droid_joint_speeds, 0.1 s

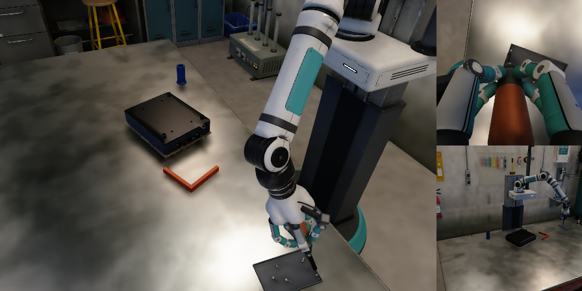R joints -34 61 77 34 53 53, 503 433 134, -31 32 -90, 67 -60 -45, 31, tips 0 -21 146, 21 -6 146, 14 20 146, -14 20 145, -22 -6 146. Torso joints 791. Base. Camera 874 729 773, -34 -68 -65, -90 43 2

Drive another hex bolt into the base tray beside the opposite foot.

[0.52, 0.24, 0.19, 1.10, 0.29, -1.51, 0.90, 0.000, 0.000, 0.000, 0.000, 0.000, 0.000, 0.000, 0.000, 0.000, 0.000, 0.000, 0.000, 0.000, 0.000, 0.000, 0.000, 0.000, 0.000, 0.00]
